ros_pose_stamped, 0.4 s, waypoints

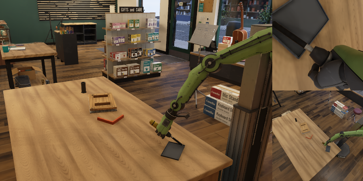R -327 -534 29, -60 11 -79, 40 -82 -42, 0, tips 35 65 102, 20 39 66, 5 38 66, -10 36 60. Base. Camera 658 -1275 750, -81 47 -34, 50 87 1
pose: {position: {x: -0.3269, y: -0.5343, z: 0.0294}, orientation: {x: -0.909, y: -0.263, z: 0.288, w: 0.145}}
gripper: {position: 0.0000}
thumb: {thumb_x: 0.0350, thumb_y: 0.0646, thumb_z: 0.1022}
index: {index_x: 0.0202, index_y: 0.0390, index_z: 0.0660}
middle: {middle_x: 0.0054, middle_y: 0.0381, middle_z: 0.0658}
ring: {ring_x: -0.0096, ring_y: 0.0357, ring_z: 0.0595}
base: {forward: 0.0000, left: 0.0000, turn_left: 0.000}

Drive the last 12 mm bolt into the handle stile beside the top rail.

pose: {position: {x: -0.3297, y: -0.5397, z: 0.0399}, orientation: {x: -0.912, y: -0.274, z: 0.270, w: 0.145}}
thumb: {thumb_x: 0.0347, thumb_y: 0.0654, thumb_z: 0.1017}
index: {index_x: 0.0210, index_y: 0.0469, index_z: 0.0579}
middle: {middle_x: 0.0050, middle_y: 0.0461, middle_z: 0.0598}
ring: {ring_x: -0.0103, ring_y: 0.0434, ring_z: 0.0534}
base: {forward: 0.0002, left: 0.0000, turn_left: 0.000}
